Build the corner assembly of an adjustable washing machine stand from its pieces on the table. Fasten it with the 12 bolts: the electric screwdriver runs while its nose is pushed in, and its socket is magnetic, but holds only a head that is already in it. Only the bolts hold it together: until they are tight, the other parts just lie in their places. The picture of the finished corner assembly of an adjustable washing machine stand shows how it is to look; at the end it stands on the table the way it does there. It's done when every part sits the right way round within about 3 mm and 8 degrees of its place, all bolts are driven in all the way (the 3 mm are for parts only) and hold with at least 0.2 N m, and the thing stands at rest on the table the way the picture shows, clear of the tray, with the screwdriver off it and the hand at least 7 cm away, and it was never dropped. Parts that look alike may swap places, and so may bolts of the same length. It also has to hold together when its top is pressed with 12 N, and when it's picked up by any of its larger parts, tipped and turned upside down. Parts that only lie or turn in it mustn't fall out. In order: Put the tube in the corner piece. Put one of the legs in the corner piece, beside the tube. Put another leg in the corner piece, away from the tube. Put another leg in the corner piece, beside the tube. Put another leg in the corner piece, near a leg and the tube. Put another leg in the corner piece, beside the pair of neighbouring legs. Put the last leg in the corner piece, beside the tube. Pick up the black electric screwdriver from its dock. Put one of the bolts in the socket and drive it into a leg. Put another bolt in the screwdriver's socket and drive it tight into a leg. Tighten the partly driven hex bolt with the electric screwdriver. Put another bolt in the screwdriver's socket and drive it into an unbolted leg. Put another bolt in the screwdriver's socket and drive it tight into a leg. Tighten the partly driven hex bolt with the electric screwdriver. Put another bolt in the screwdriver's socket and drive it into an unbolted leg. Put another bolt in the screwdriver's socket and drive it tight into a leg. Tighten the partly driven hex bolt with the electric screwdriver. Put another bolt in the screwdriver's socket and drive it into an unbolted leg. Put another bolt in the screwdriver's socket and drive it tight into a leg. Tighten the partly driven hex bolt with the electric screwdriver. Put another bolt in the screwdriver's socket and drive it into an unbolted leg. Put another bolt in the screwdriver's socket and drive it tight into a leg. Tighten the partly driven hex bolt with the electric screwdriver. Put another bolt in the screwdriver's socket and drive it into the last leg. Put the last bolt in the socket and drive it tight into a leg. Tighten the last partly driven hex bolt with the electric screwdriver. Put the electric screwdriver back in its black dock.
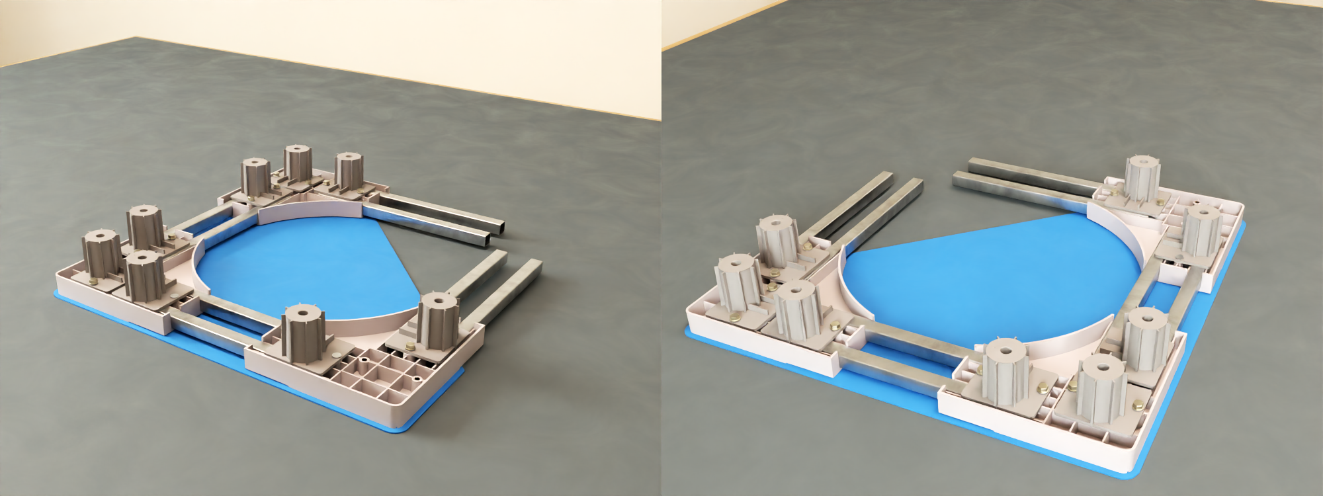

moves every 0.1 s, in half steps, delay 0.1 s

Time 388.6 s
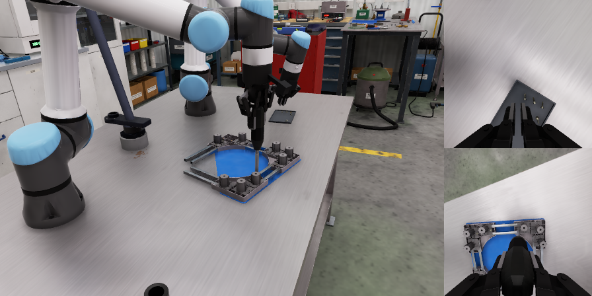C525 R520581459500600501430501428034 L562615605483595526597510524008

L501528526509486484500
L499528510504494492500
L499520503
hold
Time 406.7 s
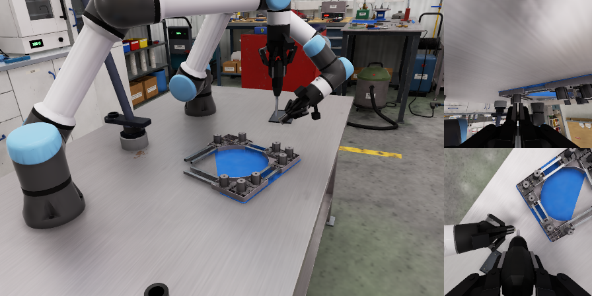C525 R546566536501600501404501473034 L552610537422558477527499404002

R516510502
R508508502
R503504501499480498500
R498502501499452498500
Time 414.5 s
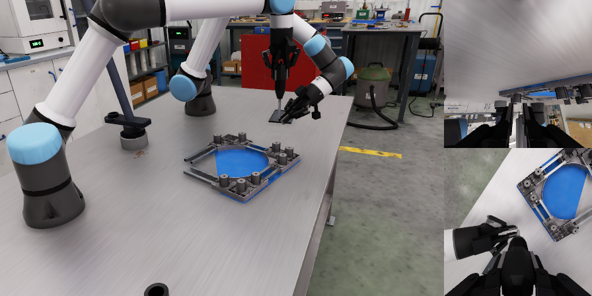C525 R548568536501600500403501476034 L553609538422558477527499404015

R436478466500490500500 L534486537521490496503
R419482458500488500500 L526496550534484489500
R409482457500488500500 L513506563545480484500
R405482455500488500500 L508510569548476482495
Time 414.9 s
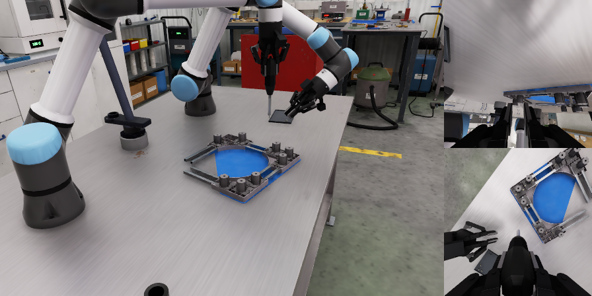C525 R536563530501600501405501470034 L560606545426564481535512407018

R410484454498486501500 L507510568547474481500
R416488450498486501500 L506510570548472478500
R426490446498488501500 L508508569547472476500
R435492442499488503500 L508508569545470475500
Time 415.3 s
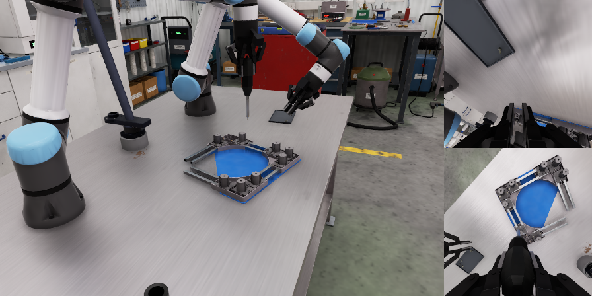C525 R516560519502600501408502461034 L561609561438578492555537425013

R447494442499486503500 L508510569543468474500
R460498436498486501500 L507512568543468474503
R469502432498486501500 L509510568542468472497
R481508428498488501500 L509510568538466470500
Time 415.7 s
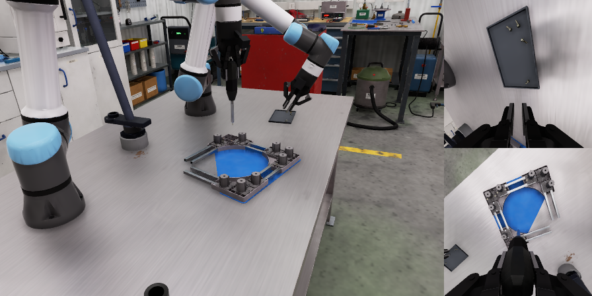C525 R504560506501600501413502451034 L563611576453588506578545456014

R492512423498488501500 L510510570536466467500
R505516417498486501500 L511512567536466467500
R514518413500486500500 L511510567533466466500
R524522410500488500500 L508510569531464463500
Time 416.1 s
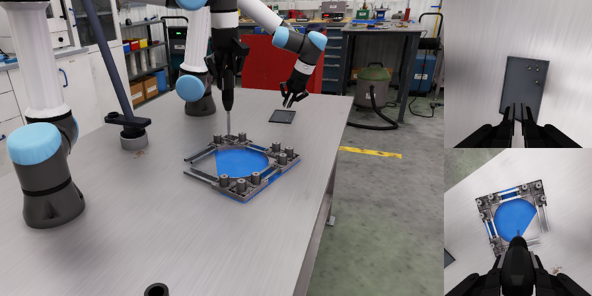C525 R502563487500600501419501442034 L566613593472593522595530494010

R529524406497488499500 L508510569529464461500
R533526406497486499500 L507516560524470467503
R536524406499486498500 L506524544518478473503
R532526414500488500500 L502530525512488485503
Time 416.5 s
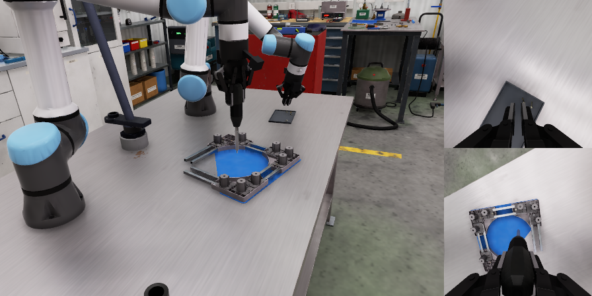C525 R509569466500600501425501434034 L568616607488593534598505522013

R523528427498490501500 L501528512506496494496
R514532452497494499500 L501516504
R509534474 L500506500
R506536491
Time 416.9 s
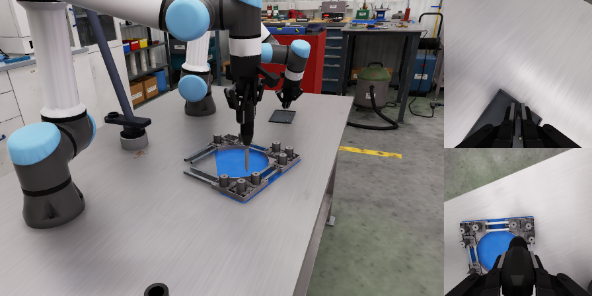C525 R513575453500600501429501429034 L568621609491592537597500525007

R503532498500498500500
R500518500
hold
hold
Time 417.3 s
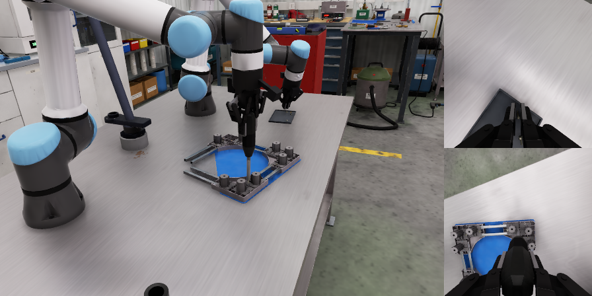C525 R514582452500600501430501428034 L568621609491592537597499525007

hold
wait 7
R501500502
R502506503
R501506502
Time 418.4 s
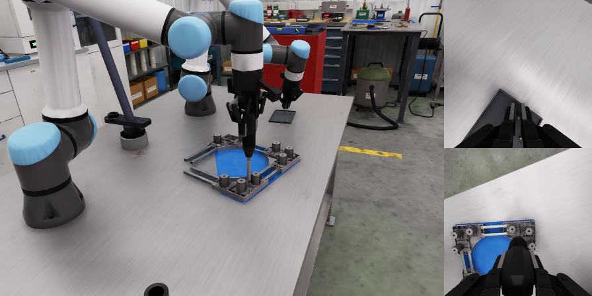C525 R514582452500600501430501428034 L568621609491592537597499525007

R502502499
R500498500
hold
hold
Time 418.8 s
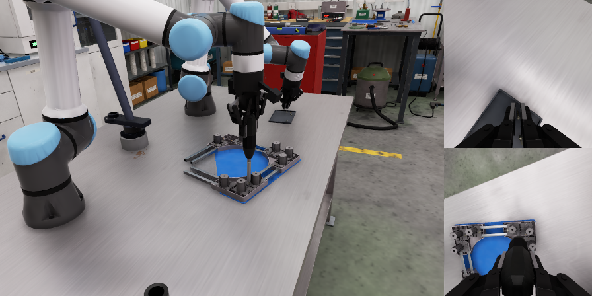C525 R514583452500600501430501428034 L568621609491592537597499525007

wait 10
R501498497
R501496497
hold
hold
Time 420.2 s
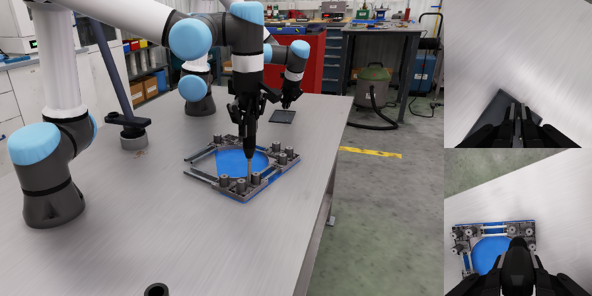C525 R514583452500600501430501428034 L568621609491592537597499525007

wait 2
R500500500
hold
R500500500
hold
R500500500
hold
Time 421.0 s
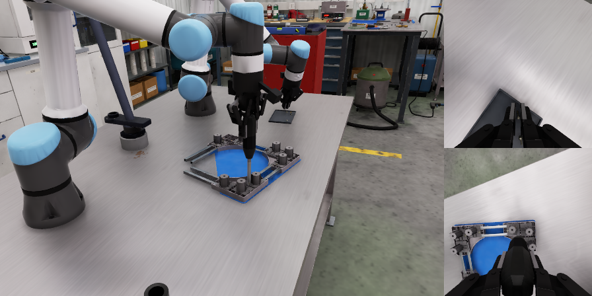C525 R514583452500600501430501428034 L568621609491592537597499525007

R500500500
R502500499
R501502497
hold
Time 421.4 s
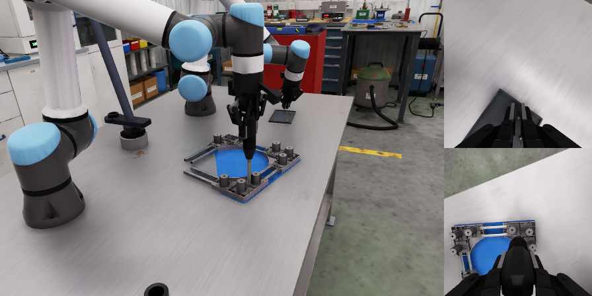C525 R514584452500600501430501428034 L568621609491592537597499525007

R500502500
hold
R500502500
R500498500
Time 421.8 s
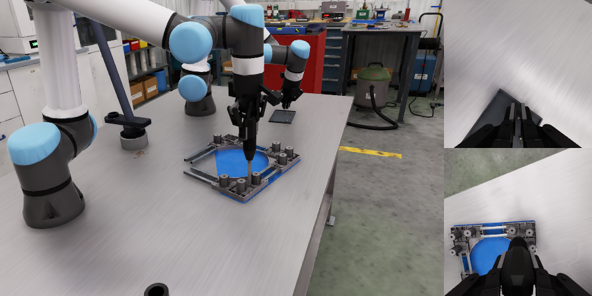C525 R514584451500600501430501428034 L568621609491592537597499525007

hold
hold
hold
hold
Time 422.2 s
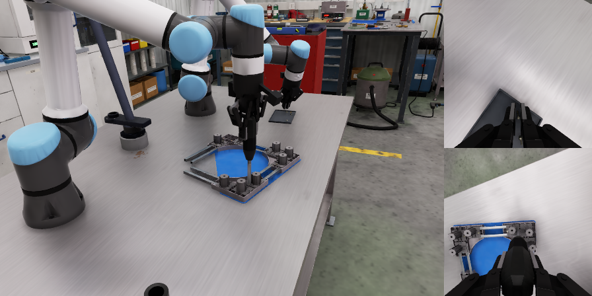C525 R514584451500600501430501428034 L568621609491592537597499525007

hold
hold
hold
hold
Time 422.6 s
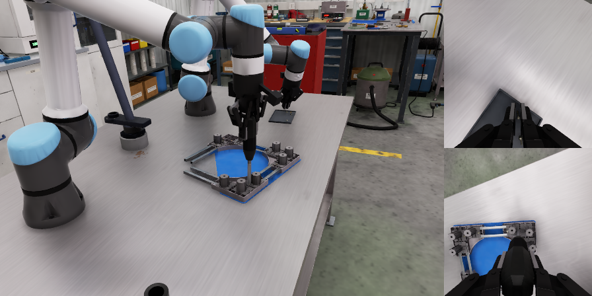C525 R514584451500600501430501428034 L568621609491592537597499525007

hold
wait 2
R500496500
R500494500
R498494501
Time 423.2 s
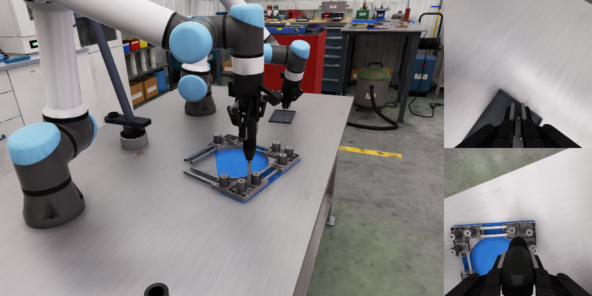C525 R514584451500600501430501428034 L568621609491592537597499525007

R499496503
hold
hold
R500500500
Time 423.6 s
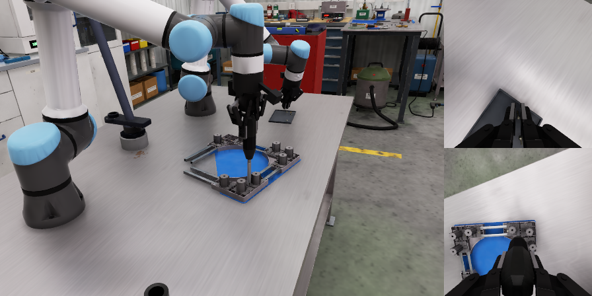C525 R514584452500600501430501428034 L568621609491592537597499525007

R500502500
hold
hold
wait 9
R500500500
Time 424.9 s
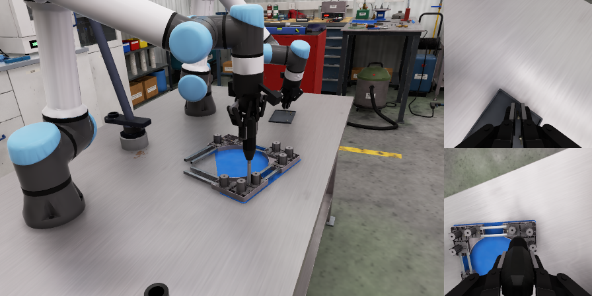C525 R514584452500600501430501428034 L568621609491592537597499525007

R500502500
R499504498
R497506499
R498508501
hold
R500506500
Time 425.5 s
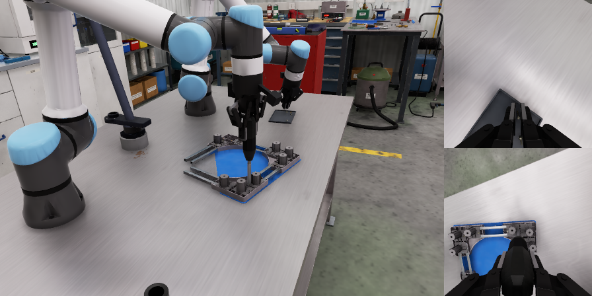C525 R514585452501600501430501428034 L568621609491592537597499525007

R500506500
hold
hold
hold
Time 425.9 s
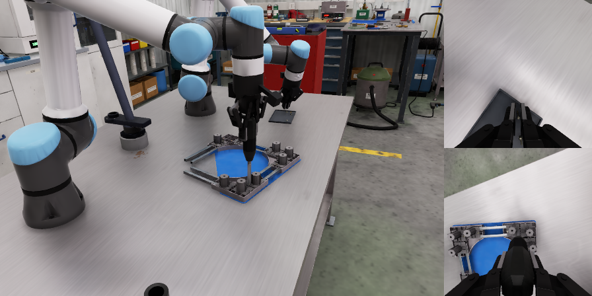C525 R514585452500600501430501428034 L568621609491592537597499525007

hold
hold
R500506500
hold
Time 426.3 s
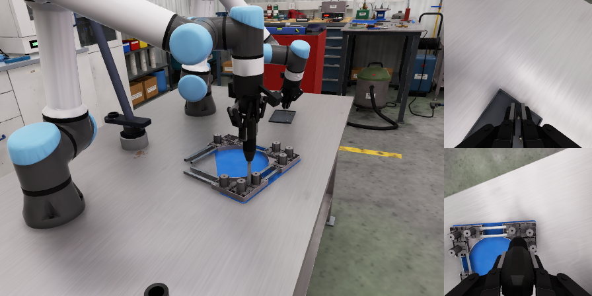C525 R514585452500600501430501428034 L568621609491592537597499525007

hold
hold
R498506501
hold
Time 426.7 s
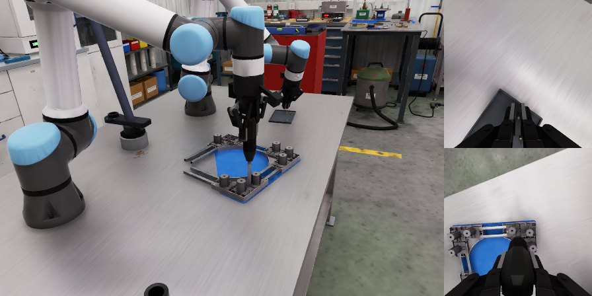C525 R514585452500600501430501428034 L568621609491592537597499525007

hold
hold
hold
R498506501
